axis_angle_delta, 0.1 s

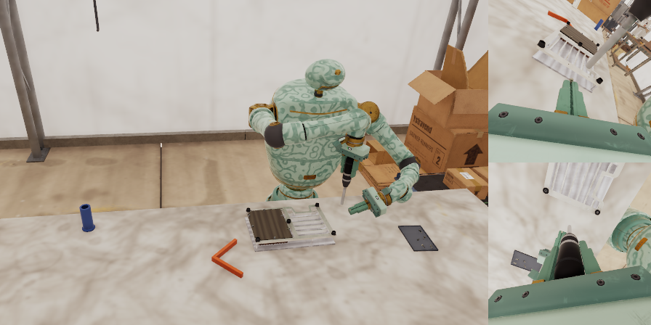R 468 24 249, 0 0 -100, -82 -57 0, 34. L 479 67 73, 5 -94 -34, -94 -16 29, 2. Base. Camera 1696 -625 1013, -86 17 -49, 17 98 4

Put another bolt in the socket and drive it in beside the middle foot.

right position: 0.0 -0.1 0.1; gripper: 0.0
left position: -0.7 -2.4 0.4; rotation: -0.48 -0.83 -0.28 15.0; gripper: 0.0
